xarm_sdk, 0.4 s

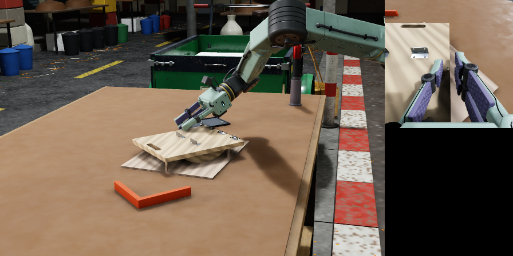R 825 76 58, 61 65 -45, 73 -68 0, 19. Base. Camera 386 1511 483, 27 -92 -28, -96 -27 -2
arm.set_servo_cartesian([825.1, 75.9, 58.4, 179.8, -63.0, 47.0])
arm.set_gripper_position(137)
base.move(0.0, 0.0, 0.0)

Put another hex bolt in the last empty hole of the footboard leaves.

arm.set_servo_cartesian([823.6, 73.6, 56.2, 180.1, -74.6, 47.1])
